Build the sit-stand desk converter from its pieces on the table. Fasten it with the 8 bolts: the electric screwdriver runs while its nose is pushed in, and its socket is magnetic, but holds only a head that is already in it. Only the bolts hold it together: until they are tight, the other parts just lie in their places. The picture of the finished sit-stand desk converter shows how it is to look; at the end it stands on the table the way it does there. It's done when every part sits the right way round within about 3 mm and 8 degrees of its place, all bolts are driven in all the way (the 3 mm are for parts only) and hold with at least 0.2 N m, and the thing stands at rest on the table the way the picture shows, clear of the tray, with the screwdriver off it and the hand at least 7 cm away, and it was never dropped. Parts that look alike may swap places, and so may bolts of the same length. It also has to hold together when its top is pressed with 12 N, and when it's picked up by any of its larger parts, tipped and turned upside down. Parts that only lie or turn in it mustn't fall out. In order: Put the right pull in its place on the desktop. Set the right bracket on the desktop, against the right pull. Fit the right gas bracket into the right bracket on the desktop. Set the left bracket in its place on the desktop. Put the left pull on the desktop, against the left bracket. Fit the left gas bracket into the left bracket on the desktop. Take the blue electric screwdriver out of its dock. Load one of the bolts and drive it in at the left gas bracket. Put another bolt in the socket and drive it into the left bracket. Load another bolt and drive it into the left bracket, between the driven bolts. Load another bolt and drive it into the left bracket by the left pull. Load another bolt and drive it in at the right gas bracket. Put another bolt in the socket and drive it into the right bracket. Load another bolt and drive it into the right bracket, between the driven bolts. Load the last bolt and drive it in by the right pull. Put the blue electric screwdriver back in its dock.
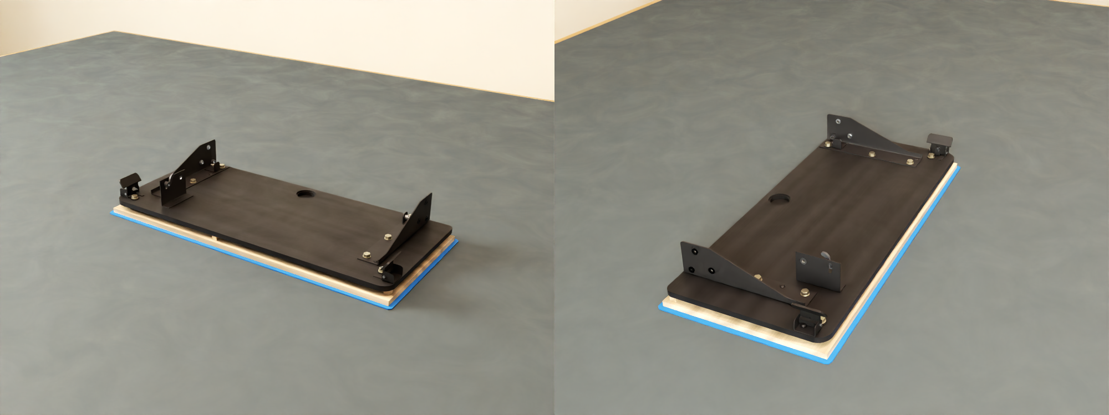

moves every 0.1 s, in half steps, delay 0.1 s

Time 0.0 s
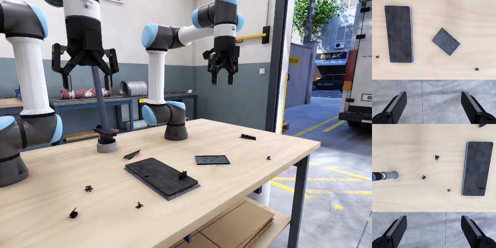C513 R438510383500600500574500567085 L532509448500600500574500567085

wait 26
R500500500500500500460
R500502500500498500460
R498508500500498500460
R494520499500494500486
R490532499500488500500
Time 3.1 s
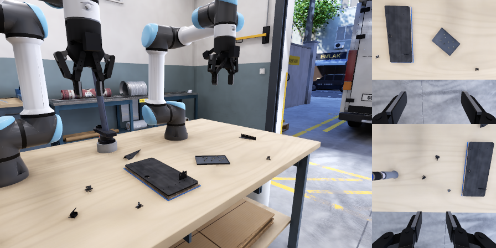C513 R438511383500600500573500568036 L532509448500600500574500567085

R484550498500482500500
R480566500500478498500
R476582497500474498500
R474590497498470498500
R474596497498468498500
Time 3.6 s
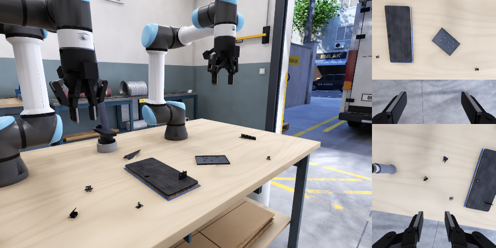C513 R433529382500600500558499582037 L532509448500600500574500567085

R474598497498466498500
R472600497498466500500
R472602497498466500500
R472598495498468498500
R472594495498468498500
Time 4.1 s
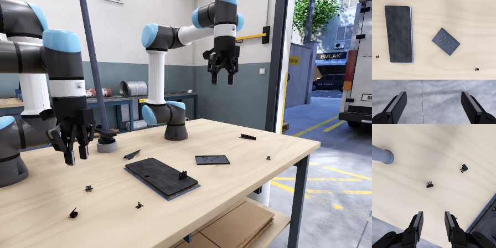C513 R425556381501600500529499596037 L532509448500600500574500567085

R476586497498472498500
R480578500500478498500
R484564500500484500500
R490550499498490500500
R496534500498494500500
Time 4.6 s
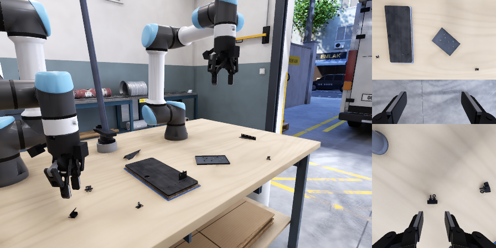C513 R420577381502600501508499600037 L532509448500600500574500567085

R498522500
hold
R500502498
hold
hold
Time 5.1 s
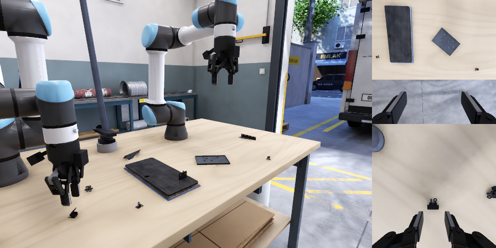C513 R419581380502600500506499600037 L532509448500600500574500567085

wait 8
R502500500
R502502498
R502504498
R500510498
R500516500
R500524498
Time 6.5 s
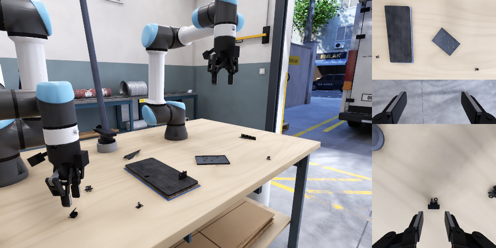C513 R420582380502600500506500600037 L532509448500600500574500567085

R500526498
R498526498
R500522500
R500518500
R502512500
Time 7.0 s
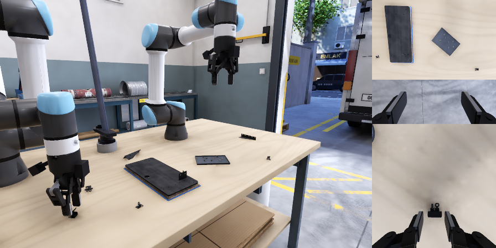C513 R420589380502600501506499600037 L532509448500600500574500567085

R500506502
R500502502
hold
R500500500502500500500
R500500500502500500463
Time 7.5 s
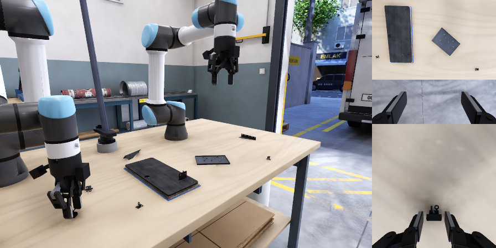C513 R420590380502600500506499600037 L532509448500600500574500567085

hold
hold
hold
hold
hold
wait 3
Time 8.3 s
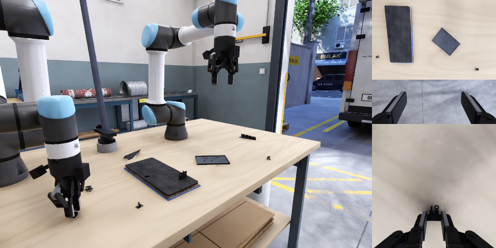C513 R420590380502600501506499600024 L532509448500600500574500567085

hold
R500498500
R500494500
R500488500
R498476502
R498468502
R502466500
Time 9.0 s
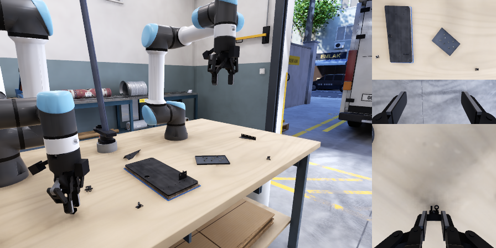C513 R420586380502600501506499600024 L532509448500600500574500567085

R502472498
R500480500
R498488500
hold
hold
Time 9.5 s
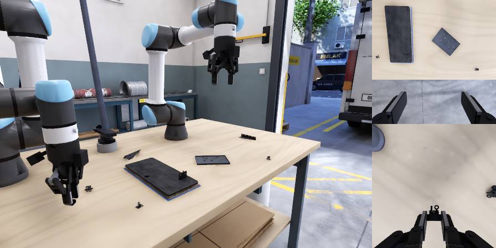C513 R420581380502600501506499600024 L532509448500600500574500567085

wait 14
R502500500 L500500502500500500460
R506498503 L502502504500498500460
R517498508500504500500 L507508513500496500460
R532496516500508500500 L513514524500494500479
R548496524500512500500 L522520539500492500500
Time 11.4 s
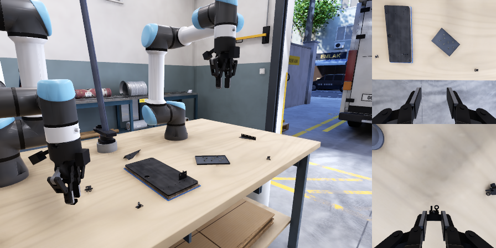C513 R422580381502600501508499600024 L533509449500600500573500568045

R563494532500518500500 L534526554500488500500
R578496539500522500500 L540532567500484500500
R587496545500524500500 L543540578500482500500
R595494546500524500500 L544544586500480500500
R598492544500524500500 L548542586500480498500
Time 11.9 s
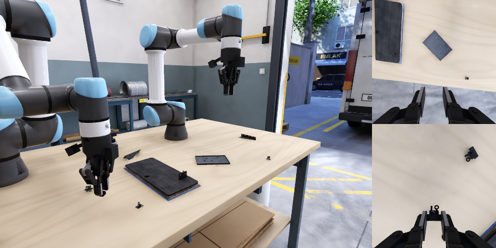C513 R440579390501600500525499597024 L542518465500600500564500577030

R596492542500524498500 L549538582500480498500
R594490543500526498500 L551540583502480498500
R593490545500526500500 L549542582502480500500
R595490548500524500500 L547546582500480500500
R593494545500524500500 L545546578500480498500
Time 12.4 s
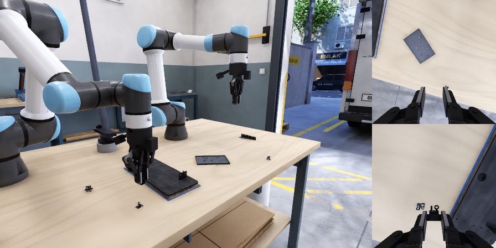C513 R466577402500600500547500588024 L555529488499600500548500588030

R596498544500524498500 L545546578502480498500
R596500544500524498500 L547548582502478498500
R592496543500524500500 L549546582502480498500
R580498540500522500500 L549544582500480498500
R570504535500520500500 L550544586500480500500
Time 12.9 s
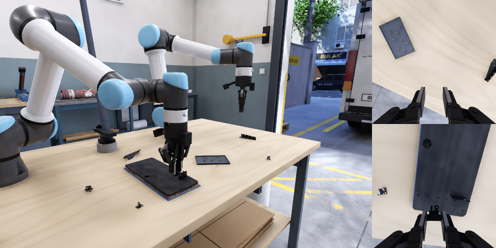C513 R492576414499600499566501575024 L568542510500600500531500595030

R555512525500514498500 L550542586502480500500
R538518517500510498500 L548546584502480498500
R523524511 L545550582502480498500
R510528503 L543552582502480498500
R502528498 L542550584502480498500
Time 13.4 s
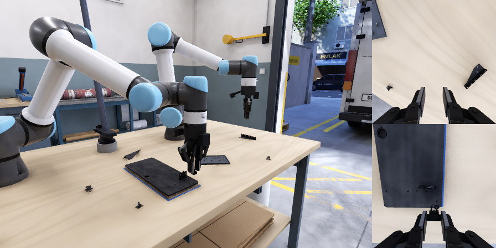C513 R505579421499600499575501566024 L581555533500600500512500599030

R500522498 L542550586500478498500
R500514500 L544546584500478500500
R500508500 L547540580502480500500
L547538576502482498500
L540532569502484498500
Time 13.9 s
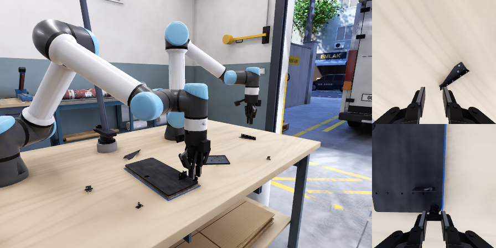C513 R506584421499600499575501566024 L593568556499600500492500600030

L533526558502486498500
L525522545502488498500
L517516530
L510508517500496498500
L505504507
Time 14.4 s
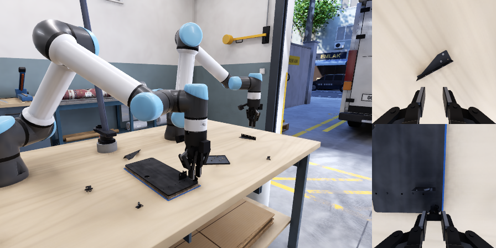C513 R506584421499600499575501566024 L601574571500600500480500598030

hold
hold
hold
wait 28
R500502500
hold
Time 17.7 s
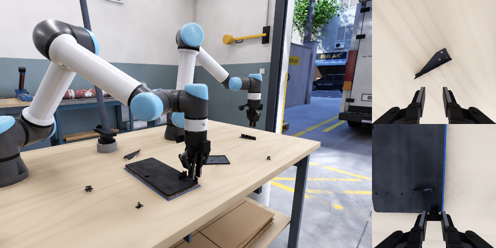C513 R506584421499600499575501566024 L601575572501600500479500598030

R500502500
R500502498
R498502498500502500500
hold
hold
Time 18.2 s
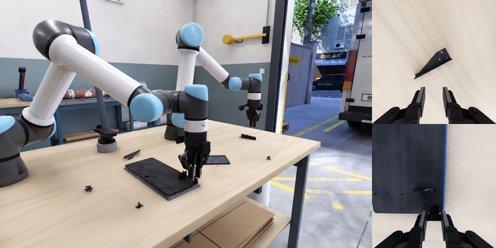C513 R505585420499600499575501566024 L601575572501600500479500598030

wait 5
R500502500
R500504500
R500506500
R500504500
R500504500
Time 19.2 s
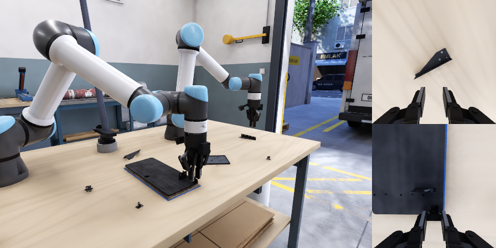C513 R505586420499600499576501566024 L601575572501600500479500598030

R500504500
R500504500
R500506500
hold
R500504500
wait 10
R502502502500500500514
R502502502500500500510
